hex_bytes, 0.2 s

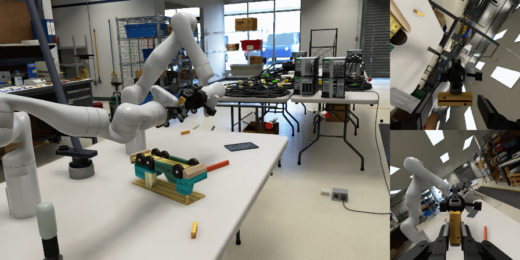R -69 196 1158, 38 2 93, 79 51 -34, 18. L -53 198 1197, -40 0 -92, 46 -86 -20, 77. Camera 509, -1 24 97, 100 4 0

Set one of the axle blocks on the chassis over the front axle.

7FC7FE75D7F87ED7FAFFB80180274E8008008001A0
